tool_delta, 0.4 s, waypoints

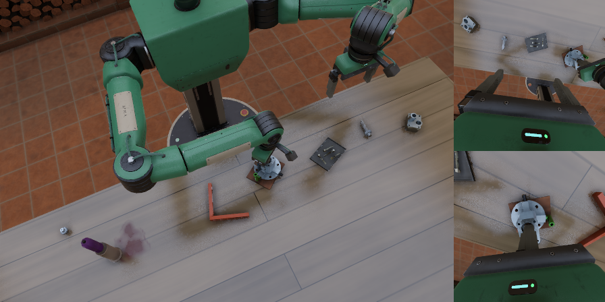R 42 977 468, 0 100 0, -53 0 -85, 0. L 276 744 578, 0 100 0, -92 0 -39, 110. Camera 1062, -8 88 46, 100 9 0

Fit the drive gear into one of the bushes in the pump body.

R501498492 L500500500
